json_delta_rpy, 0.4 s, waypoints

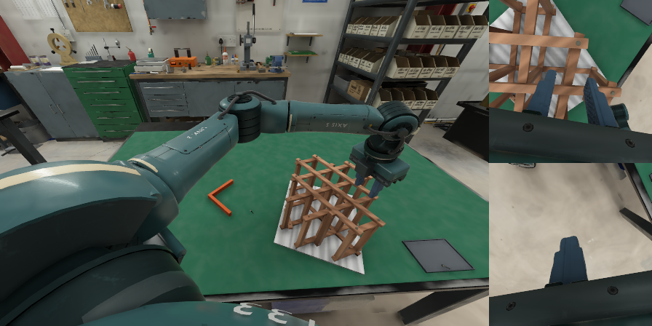R 399 -289 273, 0 0 -100, 94 34 0, 0. L 574 42 218, 20 -9 -97, -48 -88 -2, 36. Base. Head 42 38. Camera 94 58 573, 59 53 -62, 67 -74 0

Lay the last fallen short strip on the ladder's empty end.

{"right": {"position": {"x": -0.2, "y": -0.1, "z": -0.3}, "rotation": {"roll": 0.1, "pitch": 0.0, "yaw": 0.1}}, "left": {"position": {"x": 0.0, "y": -0.2, "z": -0.1}}, "base": {"forward": 10.5, "left": -24.8, "turn_left": 2.0}, "head": {"pan": -0.1, "tilt": 0.0}}
